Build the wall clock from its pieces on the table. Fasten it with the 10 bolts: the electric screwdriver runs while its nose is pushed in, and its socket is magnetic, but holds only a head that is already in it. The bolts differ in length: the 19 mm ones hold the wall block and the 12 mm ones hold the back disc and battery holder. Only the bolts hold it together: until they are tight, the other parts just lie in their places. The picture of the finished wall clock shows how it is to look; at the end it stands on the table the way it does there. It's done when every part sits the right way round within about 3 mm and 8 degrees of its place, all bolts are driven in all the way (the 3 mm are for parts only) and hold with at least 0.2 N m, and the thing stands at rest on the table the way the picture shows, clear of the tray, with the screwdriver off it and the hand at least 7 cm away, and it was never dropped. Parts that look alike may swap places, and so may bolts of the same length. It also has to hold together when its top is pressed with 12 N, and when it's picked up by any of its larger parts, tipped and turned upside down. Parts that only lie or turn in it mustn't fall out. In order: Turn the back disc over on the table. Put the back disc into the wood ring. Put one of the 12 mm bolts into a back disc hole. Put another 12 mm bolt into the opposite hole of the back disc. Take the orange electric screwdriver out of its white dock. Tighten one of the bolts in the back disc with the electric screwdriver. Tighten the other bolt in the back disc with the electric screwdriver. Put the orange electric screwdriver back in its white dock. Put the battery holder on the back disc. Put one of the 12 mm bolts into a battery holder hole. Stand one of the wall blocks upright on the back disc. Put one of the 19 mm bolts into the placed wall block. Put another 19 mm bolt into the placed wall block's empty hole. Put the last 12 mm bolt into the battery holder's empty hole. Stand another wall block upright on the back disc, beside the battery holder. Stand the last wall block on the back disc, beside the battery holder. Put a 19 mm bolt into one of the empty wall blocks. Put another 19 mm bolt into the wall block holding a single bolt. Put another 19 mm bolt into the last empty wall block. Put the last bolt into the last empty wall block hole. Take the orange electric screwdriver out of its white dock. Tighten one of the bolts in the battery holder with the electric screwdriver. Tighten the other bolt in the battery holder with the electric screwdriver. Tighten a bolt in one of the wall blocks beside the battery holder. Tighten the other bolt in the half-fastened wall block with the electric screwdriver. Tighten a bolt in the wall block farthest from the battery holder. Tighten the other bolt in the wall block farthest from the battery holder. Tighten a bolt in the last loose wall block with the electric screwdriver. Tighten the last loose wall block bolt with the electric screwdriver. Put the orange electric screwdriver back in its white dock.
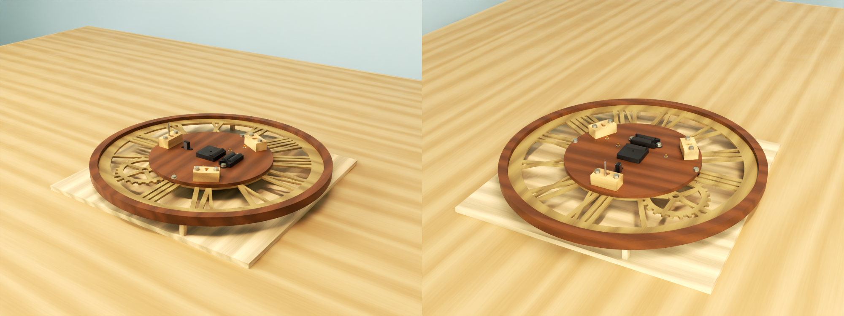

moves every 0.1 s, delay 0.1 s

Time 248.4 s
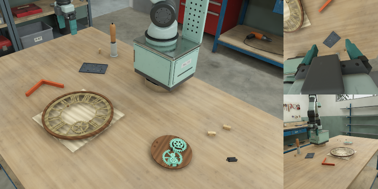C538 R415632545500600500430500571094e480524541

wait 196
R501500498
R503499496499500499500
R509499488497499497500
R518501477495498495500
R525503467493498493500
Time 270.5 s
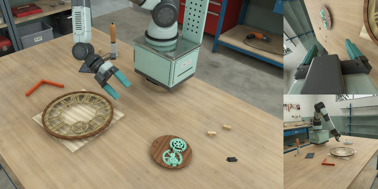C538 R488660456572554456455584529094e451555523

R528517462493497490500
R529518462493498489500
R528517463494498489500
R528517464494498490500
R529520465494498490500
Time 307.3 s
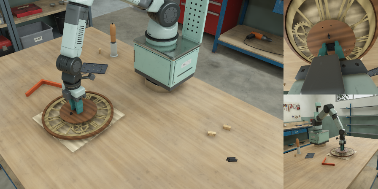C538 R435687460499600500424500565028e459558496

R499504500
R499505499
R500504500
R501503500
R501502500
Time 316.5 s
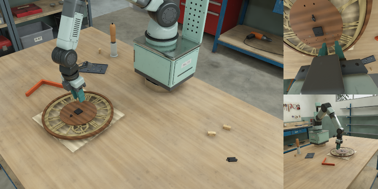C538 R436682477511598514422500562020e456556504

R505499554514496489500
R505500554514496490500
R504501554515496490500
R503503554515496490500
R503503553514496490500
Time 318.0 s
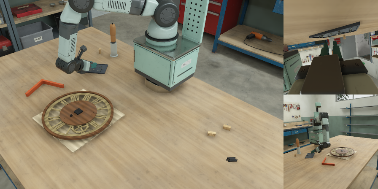C538 R439687558539547579410500545018e442582514

hold
R500500500
hold
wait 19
R500502500
R500505501
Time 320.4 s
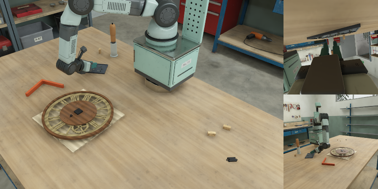C538 R439688559539545580410500544018e441584514

R499508501
R498511501
R498510501
R499508501
R499505500
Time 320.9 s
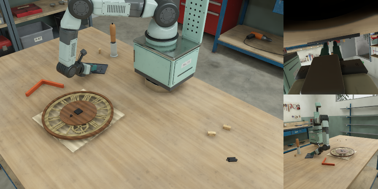C538 R438693559540545580410500544018e441588514

R500503500
hold
hold
hold
hold
R500501500
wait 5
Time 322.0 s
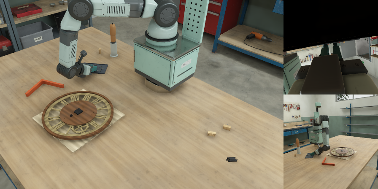C538 R438694559539545580410500544018e440590514

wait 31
R500501500500500500482
hold
hold
hold
hold
hold
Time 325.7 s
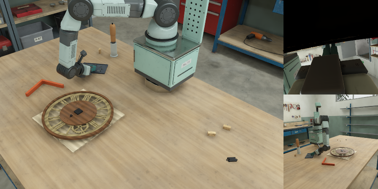C538 R438694559539545580410500544006e440590514

hold
R501500500
R500498500
R499493499499499501500e501491504
R496489496498498501500
R490487488494496502500
R484487480491494504500
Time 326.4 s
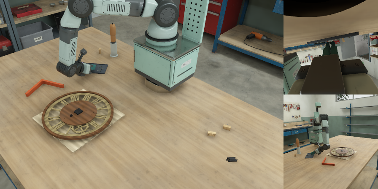C538 R438691558538547580410500543006e441586514

R479488473489491505500
R477491469487490505500
R477494469486490505500
R478495468486490504500
R479496468485490504500
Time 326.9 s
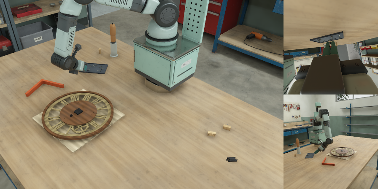C538 R427686544521566572404500528006e445572513

R481496468485490504500
R484495468485489503500
R487496468485489502500
R488497468485490501500e504487513
R488497468485490501500
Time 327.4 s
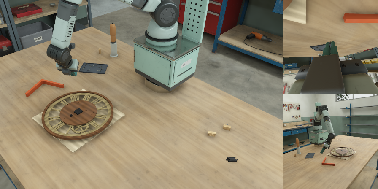C538 R418683526504584553400500508006e449562515

R490497469485490501500
R493498469484489500500
R495498470484490499500
R497498470485490498500
R499498469485490498500
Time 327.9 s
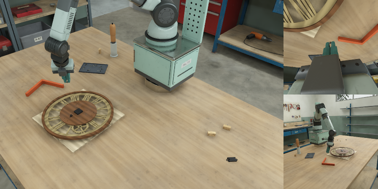C538 R414682510497595530401500490006e450558522

R501498469485490497500
R502498470485489497500
R503498470485489496500
R506499471485490495500
R508500470485490495500
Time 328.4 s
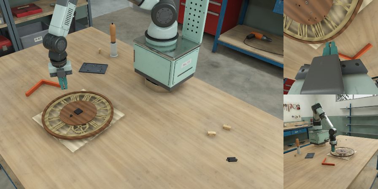C538 R415681492500600500405500469006e447559533

R509502472486490495500
R509506475487491494500
R507510482491493495500
R505513488494495497500
R502509493
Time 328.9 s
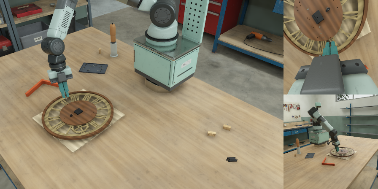C538 R419683478513597478412501453006e443570542

R501505498499500500500
R501502500
hold
hold
hold
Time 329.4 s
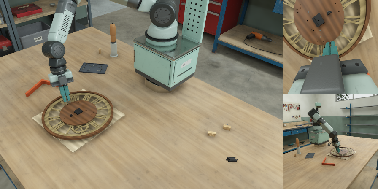C538 R420686476514596475413500451006e441573542

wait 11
R499501500
R499503500
R500504501
R499505501
R499504500
R500503499
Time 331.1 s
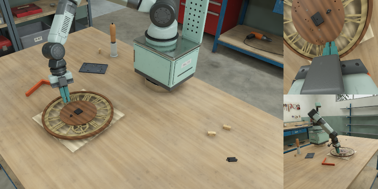C538 R420688477514596475413500451006e441575542

R500502500
hold
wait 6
R500501500
hold
hold
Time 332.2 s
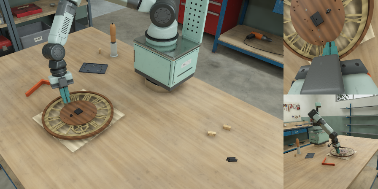C538 R420688476514596475413500451006e441575542

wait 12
R500501500
R500501499
R500501499
R500501499
R499501499
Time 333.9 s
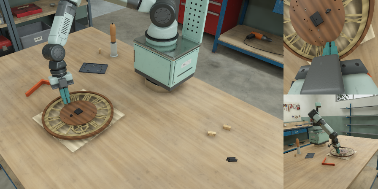C538 R420689476514596475413500451006e441576542

R499501499
hold
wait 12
R501500501
hold
hold
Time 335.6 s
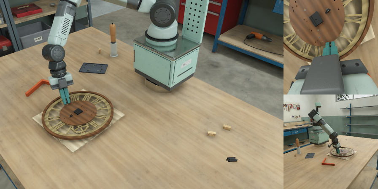C538 R420689476514596475413500451006e441576541

hold
hold
hold
hold
hold
hold
hold
hold
hold
hold
hold
hold
hold
hold
R500501499
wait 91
R500500500500500500514
R500500500500500500504
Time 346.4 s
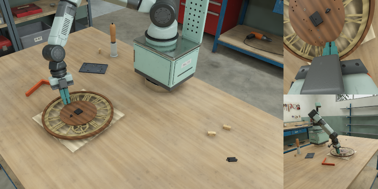C538 R420689476514596475413500451006e441576541

hold
hold
hold
hold
hold
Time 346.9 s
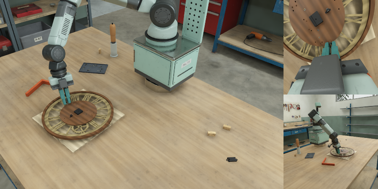C538 R420689476514596475413500451010e441576541

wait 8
R500499500
R500497501
R501493502501501500500
R501490504502502501500
R502489511504504503500
R505490518507507504508e510474494
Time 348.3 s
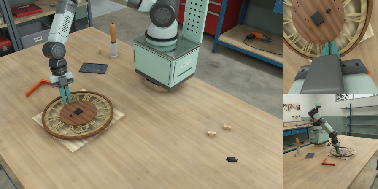C538 R420687477513596476412500453010e442573541

R507492522510510504500
R509495526512512504500
R510497528513512504500
R509498528513511503500
R509499528513512502500
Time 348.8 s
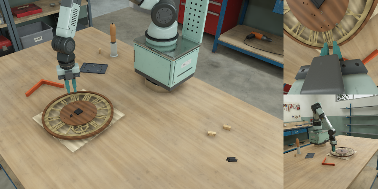C538 R424683491501600495404500472018e448558533

R509500529514512502500
R510500529514511502500
R510499529514512502500
R510499529513512501500
R510500529514512500500
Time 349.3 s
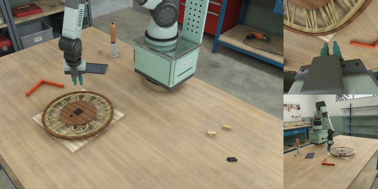C538 R429683507499598520400500494018e454551520

R510500529514512499500
R511501528513512499500
R512501529513512498500
R513501529514512497500
R512500528513512497500
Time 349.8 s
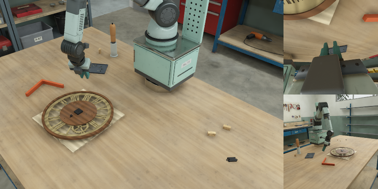C538 R435683523508590544401500517018e455553513

R511501527513512496500e492513500
R512502526513512495500
R513501526513512495500
R514501526512512495500
R514502526512512494500
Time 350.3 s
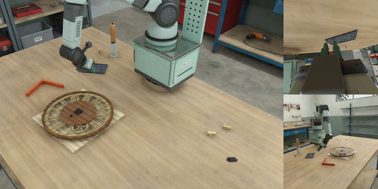C538 R441683538526576560408500539018e450561512

R514502527512512493500
R513503526511512493500
R512504525511511493500
R512505525511511492500
R510506522509510493500
